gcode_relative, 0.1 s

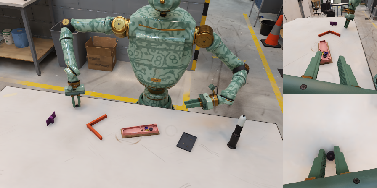R 362 -444 780, 27 11 -96, 38 -92 0, 19. L 391 192 924, 20 -95 -23, -95 -14 -28, 35. Base. Camera 1409 75 1739, -79 -10 -61, -16 99 5

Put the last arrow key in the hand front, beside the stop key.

T1 G91 G1 X0.0 Y1.0 Z4.0 A0.0 B0.0 C0.0 S15.1
